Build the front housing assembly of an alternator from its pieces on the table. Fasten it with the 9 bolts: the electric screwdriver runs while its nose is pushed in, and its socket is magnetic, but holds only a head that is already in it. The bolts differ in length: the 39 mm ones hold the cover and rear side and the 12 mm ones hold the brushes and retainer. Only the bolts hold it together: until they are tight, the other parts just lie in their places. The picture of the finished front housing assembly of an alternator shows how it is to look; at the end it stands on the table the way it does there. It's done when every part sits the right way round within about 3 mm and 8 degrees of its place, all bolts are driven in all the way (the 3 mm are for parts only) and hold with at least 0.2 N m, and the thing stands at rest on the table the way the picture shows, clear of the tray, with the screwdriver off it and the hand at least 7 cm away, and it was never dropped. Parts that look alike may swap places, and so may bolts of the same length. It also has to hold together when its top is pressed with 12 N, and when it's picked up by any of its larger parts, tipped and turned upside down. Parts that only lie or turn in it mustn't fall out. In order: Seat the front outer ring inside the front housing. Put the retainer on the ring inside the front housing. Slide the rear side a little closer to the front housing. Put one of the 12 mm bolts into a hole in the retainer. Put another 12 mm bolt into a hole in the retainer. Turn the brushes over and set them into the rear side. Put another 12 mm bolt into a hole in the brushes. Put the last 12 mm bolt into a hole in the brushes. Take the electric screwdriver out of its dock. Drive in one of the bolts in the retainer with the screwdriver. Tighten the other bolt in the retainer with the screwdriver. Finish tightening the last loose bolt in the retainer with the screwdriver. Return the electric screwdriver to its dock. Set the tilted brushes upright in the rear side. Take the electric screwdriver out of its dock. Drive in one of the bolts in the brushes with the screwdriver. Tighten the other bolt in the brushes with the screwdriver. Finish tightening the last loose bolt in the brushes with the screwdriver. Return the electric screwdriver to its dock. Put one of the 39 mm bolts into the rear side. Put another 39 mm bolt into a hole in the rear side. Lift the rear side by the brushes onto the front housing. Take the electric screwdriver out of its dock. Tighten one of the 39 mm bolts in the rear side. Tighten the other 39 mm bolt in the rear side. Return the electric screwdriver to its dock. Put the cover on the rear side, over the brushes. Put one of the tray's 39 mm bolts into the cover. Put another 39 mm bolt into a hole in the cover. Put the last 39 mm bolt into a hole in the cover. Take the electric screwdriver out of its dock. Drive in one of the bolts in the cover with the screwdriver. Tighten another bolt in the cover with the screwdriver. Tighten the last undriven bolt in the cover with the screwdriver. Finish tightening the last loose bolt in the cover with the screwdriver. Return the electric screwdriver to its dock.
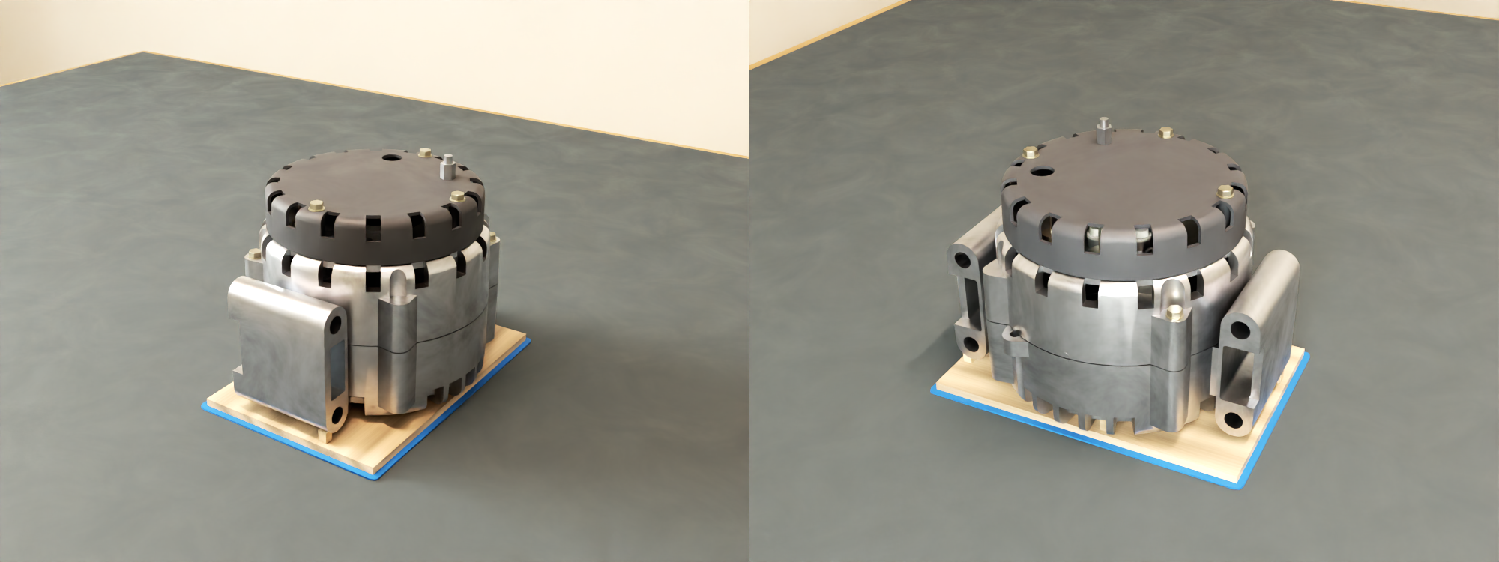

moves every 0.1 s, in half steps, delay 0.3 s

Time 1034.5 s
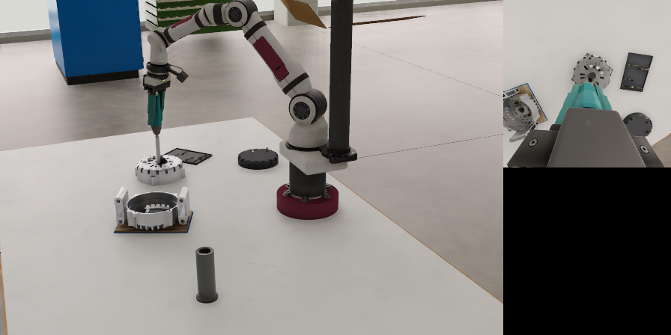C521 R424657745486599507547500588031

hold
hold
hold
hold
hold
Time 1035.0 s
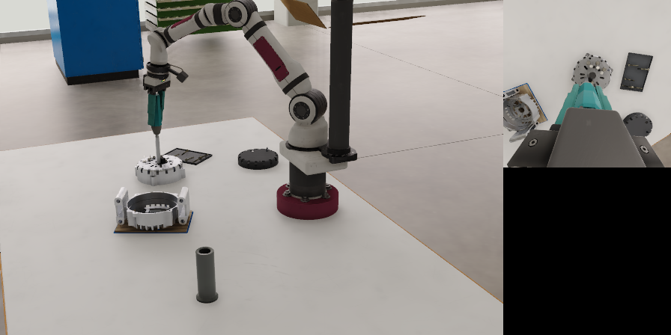C521 R424657745486599507547500588031

hold
hold
hold
hold
hold
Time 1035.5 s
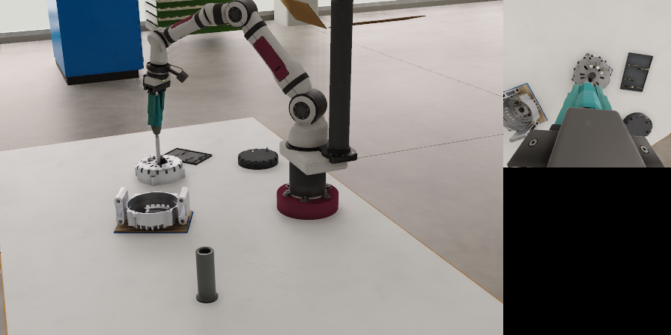C521 R424657745486599507547500588031

hold
hold
hold
hold
hold
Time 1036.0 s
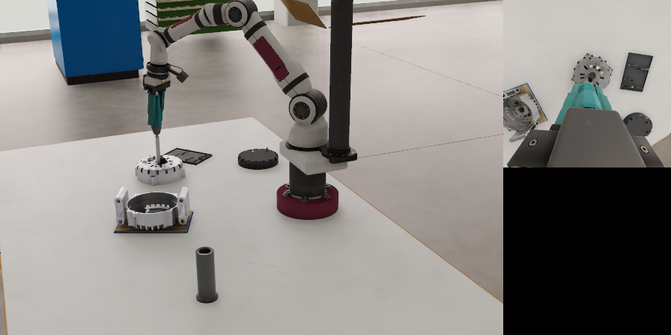C521 R424657745486599507547500588031

hold
hold
hold
hold
hold
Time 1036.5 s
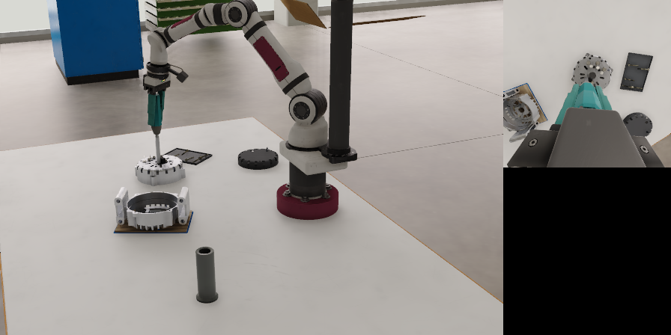C521 R424657745486599507547500588031

hold
hold
hold
hold
hold
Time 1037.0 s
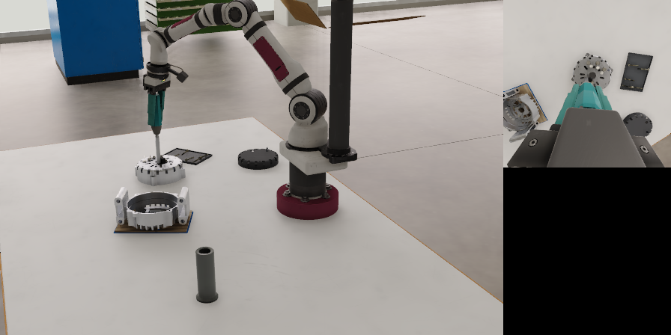C521 R424657745486599507547500588031

hold
hold
hold
hold
hold
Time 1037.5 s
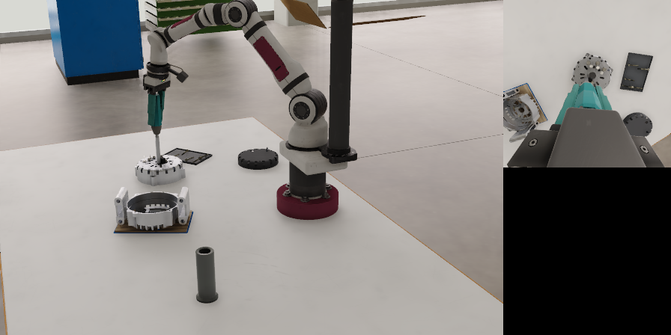C521 R424657745486599507547500588031

hold
hold
hold
R500496500
R501466499
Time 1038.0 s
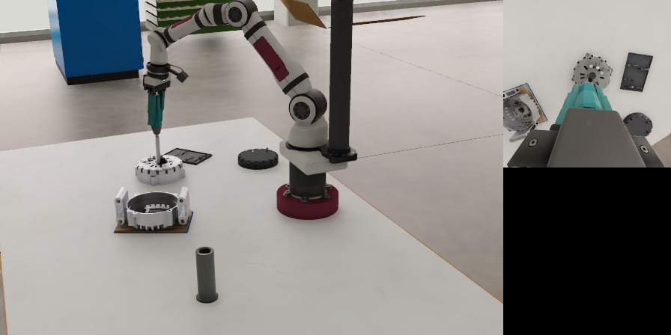C521 R424657745486599507547500588031

R505452506500502500500
R509462516500504503500
R515484519501506501500
R515500519500506500500
R511506515500504500500
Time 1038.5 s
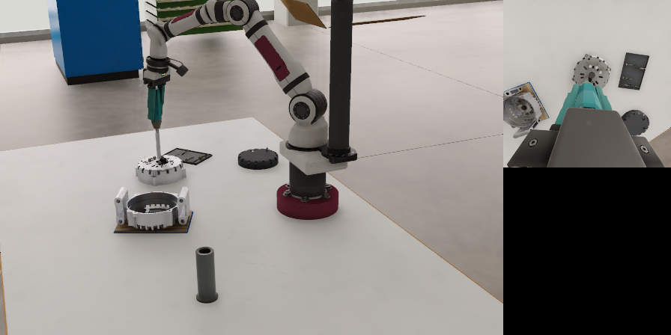C521 R425650747486599507548501588031

hold
hold
hold
hold
hold
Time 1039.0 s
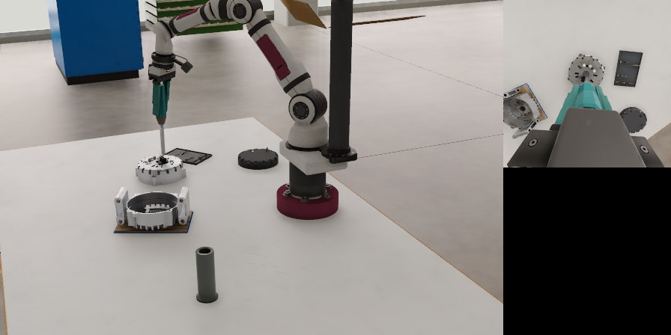C521 R427650749486599508551500586031

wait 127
R503498500
R506500497
R510502496
R510504496
R506506497
R503508497499502499500
R503510497
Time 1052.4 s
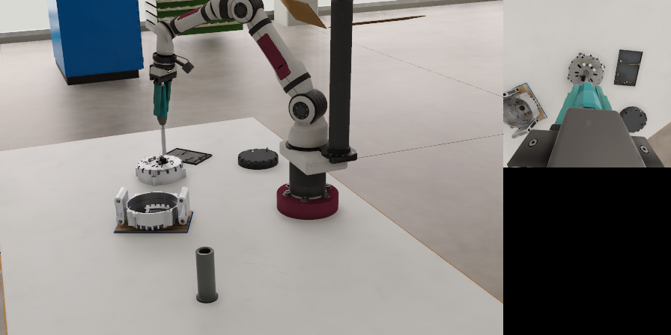C521 R429651749486599508551500586031

R501510499
R500510500
R500508500
R500504500
R500502500
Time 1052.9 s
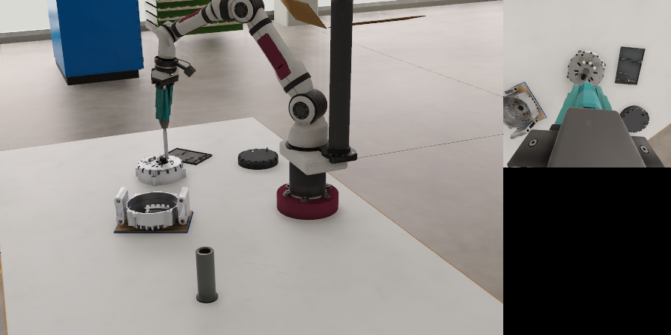C521 R429654748487599507551501586031

R500504500
R500508500
R500506500
R500504500
R500506500
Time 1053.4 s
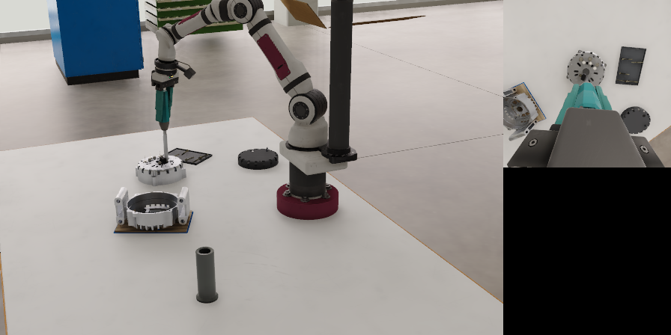C521 R429656748486599507551501586031

hold
R500506500
hold
hold
hold
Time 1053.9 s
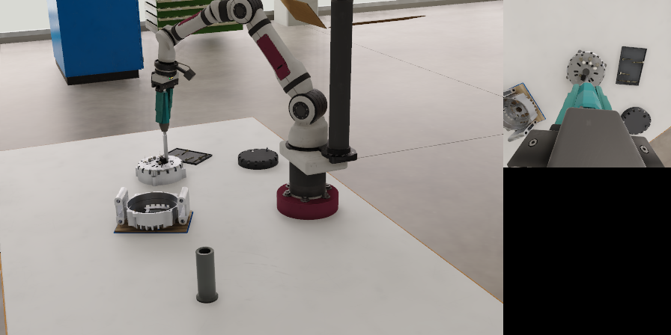C521 R429656748486599507551501586031

hold
hold
hold
R500508500
R501510501
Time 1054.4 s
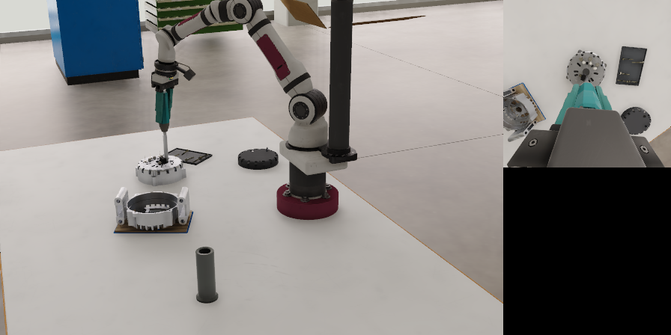C521 R429656748487599507551501586031

hold
R500508500
R500510500
R500510500
hold
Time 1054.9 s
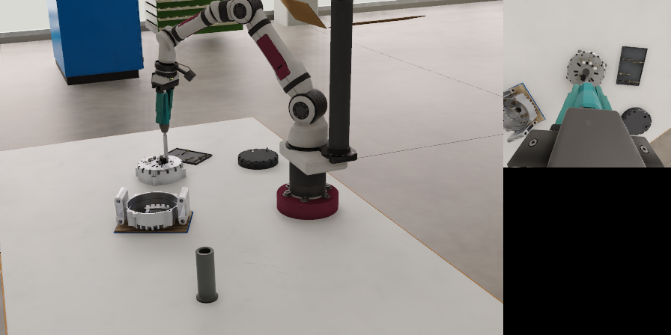C521 R429657749486599507551501586031

R501510501
R500512500
hold
hold
hold
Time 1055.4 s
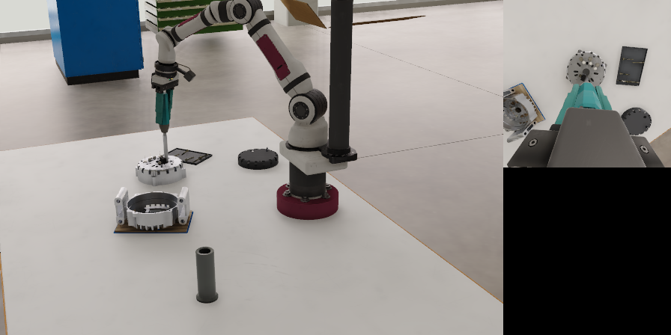C521 R429657749486599507551501586031

hold
hold
hold
hold
hold
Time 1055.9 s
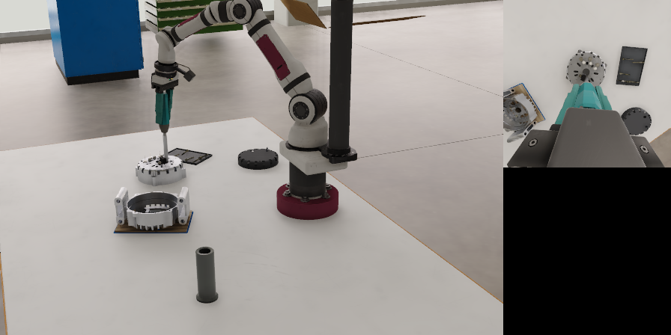C521 R429657749487599507551501586031

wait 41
R501500501
R503472500
R501452489
R497450464
R496464436
R496480412
R498488397
R501492391
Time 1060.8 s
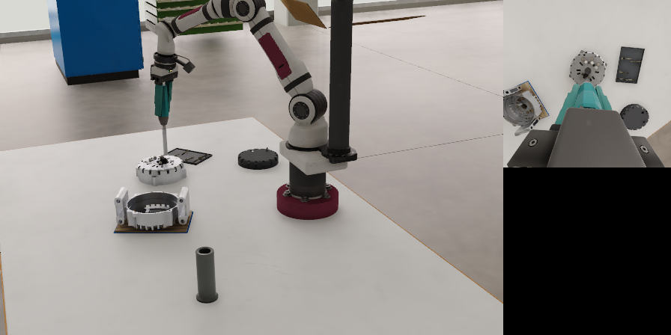C521 R429648741486599508551500586031

R502494393
R507492391
R509490391
R511488393
R514488393
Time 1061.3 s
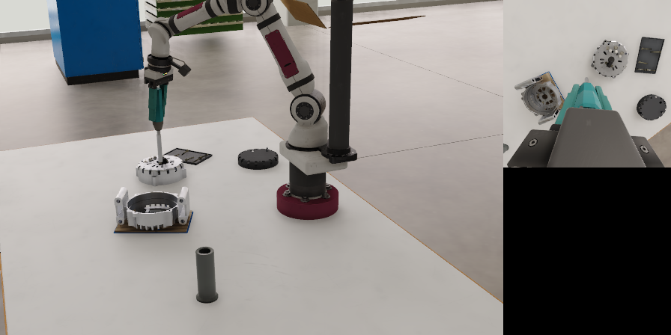C521 R429646712486599508551500586031

R519490393
R523490398
R525492396
R523492395
R525492394
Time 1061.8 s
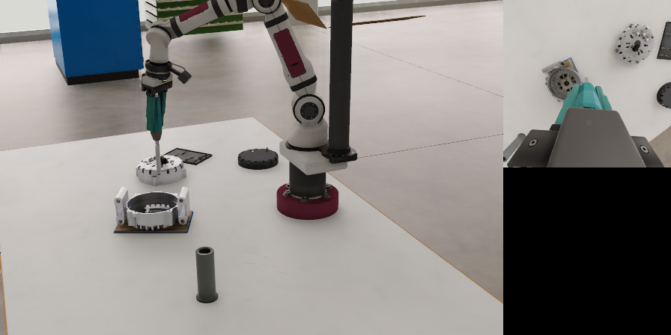C521 R432643687486599508551500586031

R525492394
R522492393
R519492393
R521492392
R524494392
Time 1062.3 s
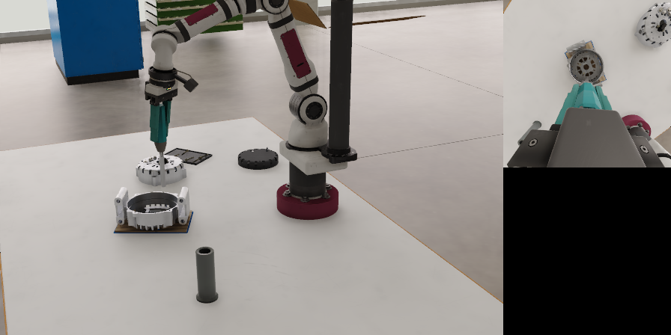C521 R439641658486599508551500586031

R525492391
R528490394
R532492395
R536492397
R539492400
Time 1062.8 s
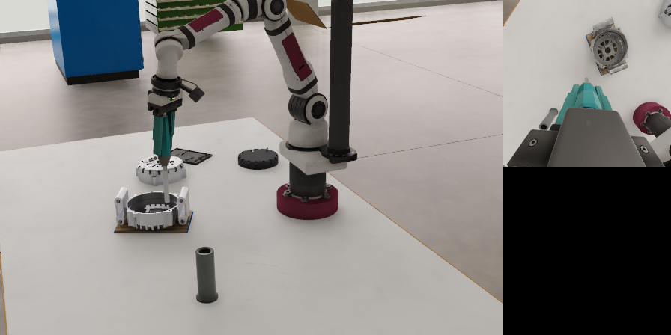C521 R445639629487599508551500586031

R539494403
R541494403500500500500
R544492403
R546492402
R547494409
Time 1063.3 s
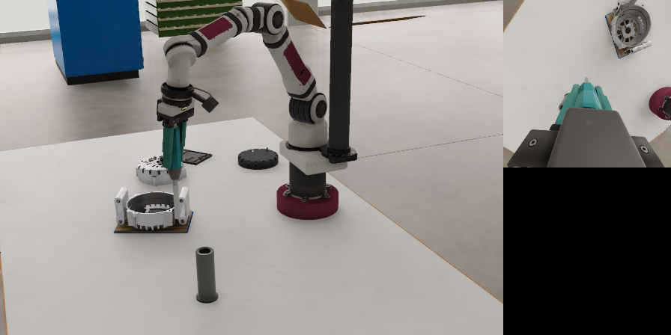C521 R454638602487599508551500586031

R544494417
R539498432
R529508455497500500500
R517518474
R506524489
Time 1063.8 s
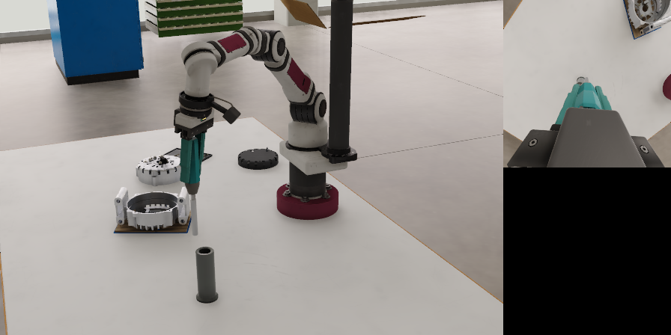C521 R467636577487599509552499586031

R503526497
R503530500
R501538499
R500554500
R499566501
